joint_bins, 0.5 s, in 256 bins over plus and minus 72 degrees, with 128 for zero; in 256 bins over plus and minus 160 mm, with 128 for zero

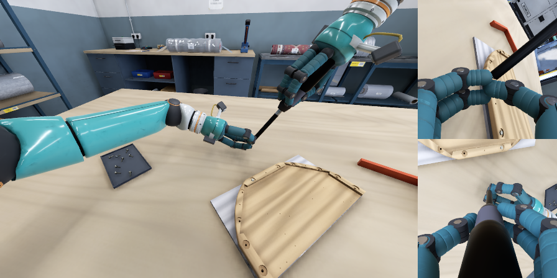R joints 74 45 -53 75 98 -83 -85, 531 -101 188, -8 43 -90, -58 72 39, 19, tips 0 -18 144, 12 19 146, -12 18 146. L joints 46 20 -33 57 111 -60 53, 516 -40 63, 3 -95 -31, -62 -26 74, 0, tips 0 5 129, 12 -4 131, -12 -3 130. Torso joints 486. Base. Head 12 36. Camera 194 18 298, 79 16 -59, 20 -98 0

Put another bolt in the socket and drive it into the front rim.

127 128 128 129 126 129 75 8 128 128 128 128 128 128 128 128 128 128 128 128 127 128 128 128 0 128 128 128 128 128 127 128 128 128 128 128 128 128 128 128
